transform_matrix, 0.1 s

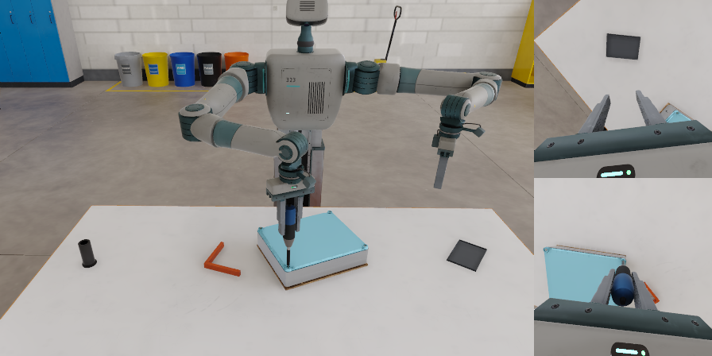R 672 -82 227, -1 -1 -100, 39 -92 0, 37. L 437 440 259, 0 -1 -100, 90 -43 0, 60. Base. Camera 1648 -142 896, -89 0 -46, 0 100 -1
right matrix: 0.922 0.386 -0.014 0.672 0.386 -0.922 -0.008 -0.082 -0.016 0.002 -1.000 0.227; gripper: 0.037
left matrix: 0.427 0.904 -0.003 0.437 0.904 -0.427 -0.006 0.440 -0.006 0.000 -1.000 0.259; gripper: 0.060
base: 0.000 0.000 0.000

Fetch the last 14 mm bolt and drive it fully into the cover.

right matrix: 0.922 0.386 -0.014 0.672 0.386 -0.923 -0.010 -0.083 -0.016 0.004 -1.000 0.226; gripper: 0.001
left matrix: 0.427 0.904 -0.002 0.437 0.904 -0.427 -0.006 0.440 -0.006 0.000 -1.000 0.259
base: 0.000 0.000 0.001
